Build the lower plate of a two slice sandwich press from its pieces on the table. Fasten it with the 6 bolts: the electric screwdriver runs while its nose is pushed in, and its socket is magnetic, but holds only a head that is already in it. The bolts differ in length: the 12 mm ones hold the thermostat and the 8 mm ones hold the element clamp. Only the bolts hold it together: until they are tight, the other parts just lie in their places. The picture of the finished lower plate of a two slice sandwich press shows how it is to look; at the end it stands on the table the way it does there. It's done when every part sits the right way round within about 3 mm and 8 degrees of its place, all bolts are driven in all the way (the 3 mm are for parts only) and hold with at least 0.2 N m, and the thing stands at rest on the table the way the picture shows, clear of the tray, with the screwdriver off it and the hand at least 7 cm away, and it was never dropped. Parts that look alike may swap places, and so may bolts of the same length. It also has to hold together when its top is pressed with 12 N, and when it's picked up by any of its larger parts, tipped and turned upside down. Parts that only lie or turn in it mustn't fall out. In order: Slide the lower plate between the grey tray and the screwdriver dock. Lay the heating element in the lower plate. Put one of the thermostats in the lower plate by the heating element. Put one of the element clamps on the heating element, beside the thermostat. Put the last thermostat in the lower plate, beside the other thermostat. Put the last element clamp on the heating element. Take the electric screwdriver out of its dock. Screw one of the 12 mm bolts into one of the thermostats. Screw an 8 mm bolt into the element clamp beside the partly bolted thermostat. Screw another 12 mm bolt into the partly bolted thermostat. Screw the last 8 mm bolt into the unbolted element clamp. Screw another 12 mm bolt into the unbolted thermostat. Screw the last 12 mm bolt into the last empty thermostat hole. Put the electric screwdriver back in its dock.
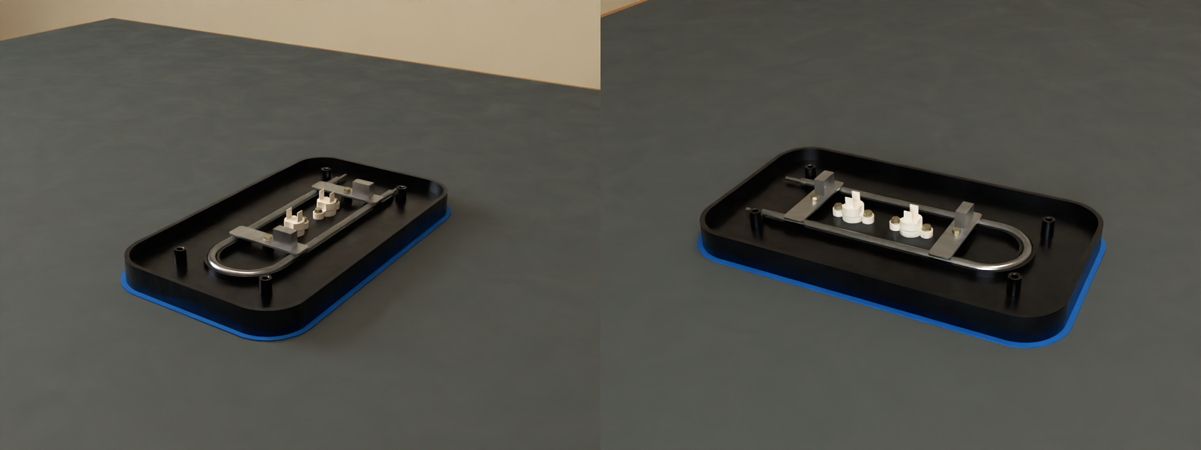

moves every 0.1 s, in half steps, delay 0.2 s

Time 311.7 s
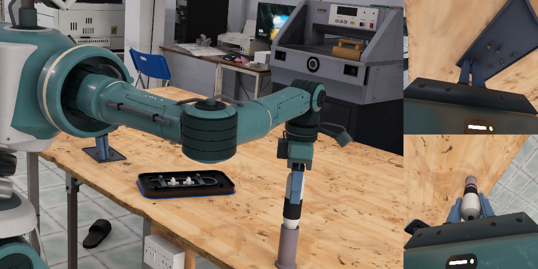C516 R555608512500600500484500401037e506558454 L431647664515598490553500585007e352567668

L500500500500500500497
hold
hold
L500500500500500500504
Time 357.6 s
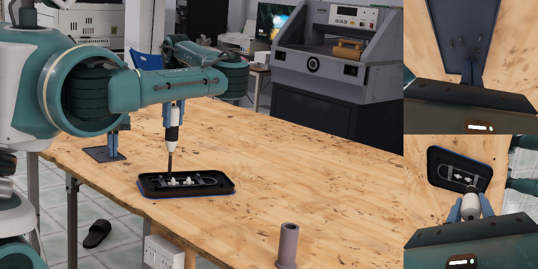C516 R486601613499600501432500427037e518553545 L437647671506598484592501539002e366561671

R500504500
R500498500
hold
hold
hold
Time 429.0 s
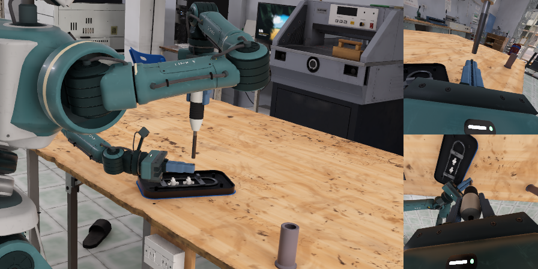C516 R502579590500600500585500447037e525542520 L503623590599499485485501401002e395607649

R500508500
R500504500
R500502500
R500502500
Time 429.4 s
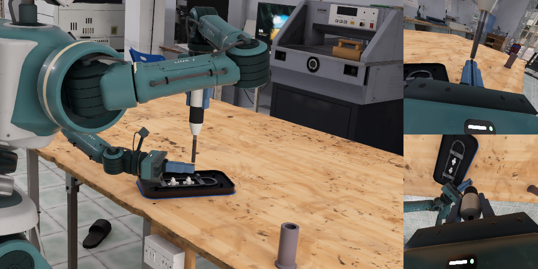C516 R502581591500600500585500447037e525541519 L503623590599499485485501401002e395607649

R498504499
R498504499
R500498500
R500496500
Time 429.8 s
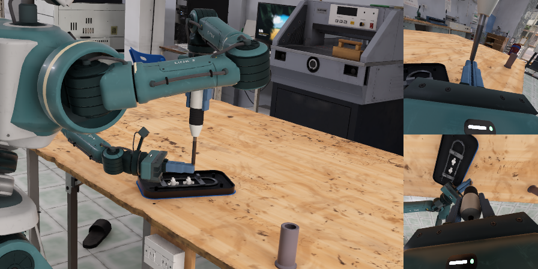C516 R502582591500600500585500447037e525541519 L503623590599499485485501401002e395607649

hold
hold
hold
hold
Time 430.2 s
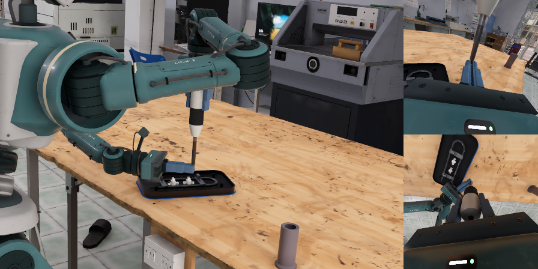C516 R502582590500600500585500447037e525541519 L503623590599499485485501401002e395607649

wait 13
R498500499
R499500497
R501500496
R502500497498512499500
R503498499498528499500
R503498502500538500500
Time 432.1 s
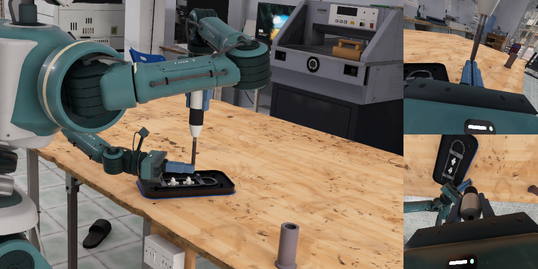C516 R502582590500600500585500447037e525541519 L503623590599499484485501401002e395607649

R502500504500540500500
R501500503500542500500
R496500502500540500500
R497498501500540500500
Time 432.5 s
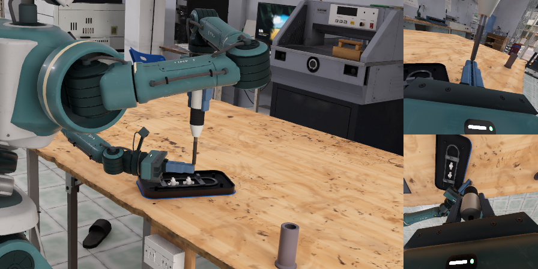C516 R503582590500600500570500428037e525541519 L503623590599499485485501401002e395607649

R498500499502538501500
R499500497502528501500
hold
hold
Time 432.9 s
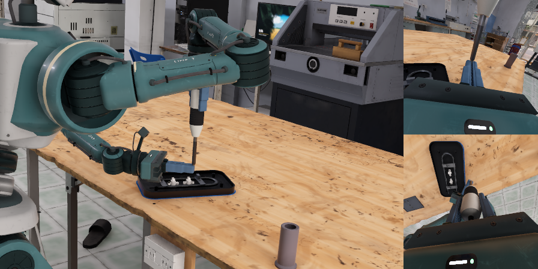C516 R503582590500600499546500411037e525540519 L503623590599499485485500401001e395607649

hold
Re507548512
hold
hold
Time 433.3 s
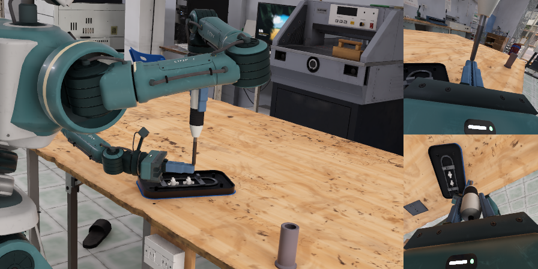C516 R503582590500600500541500409037e525540519 L503623590599499485485501401001e395607649

hold
hold
hold
hold
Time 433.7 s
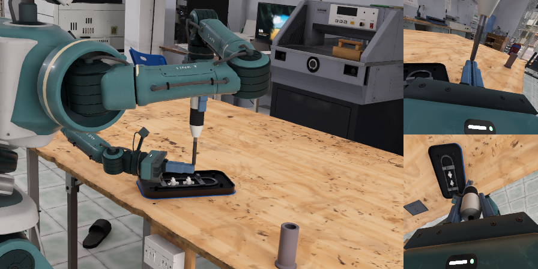C516 R503582590500600500541500409037e526546520 L503623590599499485485501401002e395607649

R500498500
hold
R500500500499506502500
R497500501500520500500
R497500501500534500500
R499500497500540500500
R501500496501540503500
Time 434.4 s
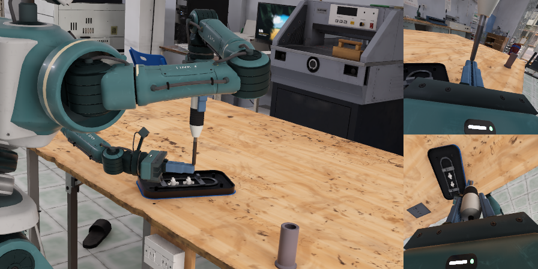C516 R503582590500600500533500405037e526546521 L503623590599499485485501401002e395607649

R501500498501540503500
R502498501499540502500
R499498502500540500500
R497500501500534500500
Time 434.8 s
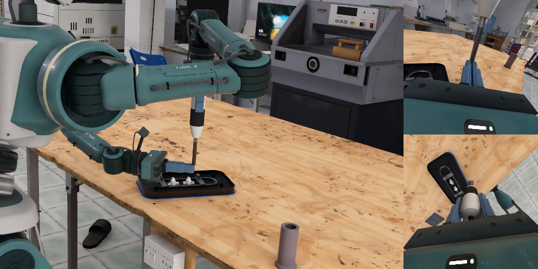C516 R503583590499600500504500400037e526546520 L503623590599499484484501401002e395607649

R498500499500520500500
hold
R500498500
hold
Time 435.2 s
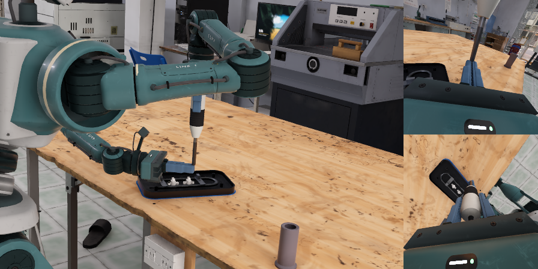C516 R503583590499600500484500401037e526545520 L503623590599499485485501401001e395607649

Re502518504
hold
hold
hold
hold
